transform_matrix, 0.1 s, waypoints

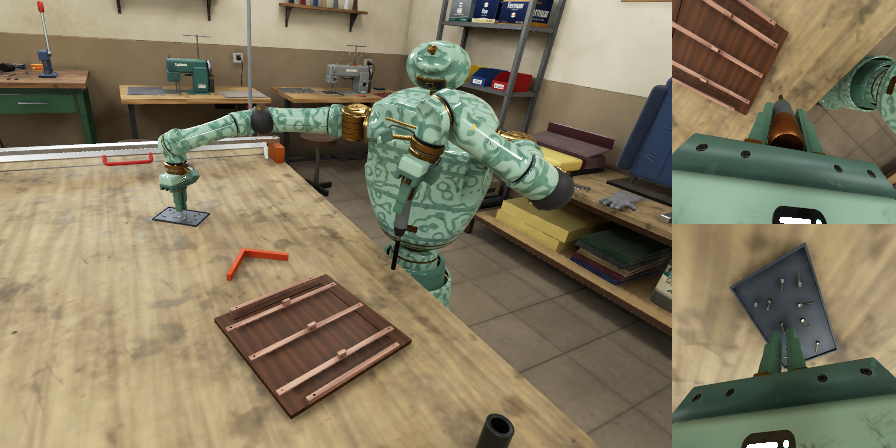R 477 -668 29, 0 0 -100, 100 8 0, 9. L 528 66 258, -2 -21 -98, -100 10 0, 30. Base. Camera 1309 275 598, -81 -38 -45, -46 89 8
right matrix: -0.080 0.997 0.001 0.477 0.997 0.080 0.003 -0.668 0.002 0.001 -1.000 0.029; gripper: 0.009
left matrix: -0.095 -0.995 -0.022 0.528 -0.974 0.097 -0.206 0.066 0.207 0.002 -0.978 0.258; gripper: 0.030
base: 0.000 0.000 0.000

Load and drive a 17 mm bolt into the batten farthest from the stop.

right matrix: -0.069 0.998 0.001 0.477 0.998 0.069 0.000 -0.669 0.000 0.001 -1.000 0.027
left matrix: -0.089 -0.996 -0.023 0.528 -0.973 0.092 -0.210 0.066 0.211 0.004 -0.978 0.258; gripper: 0.000
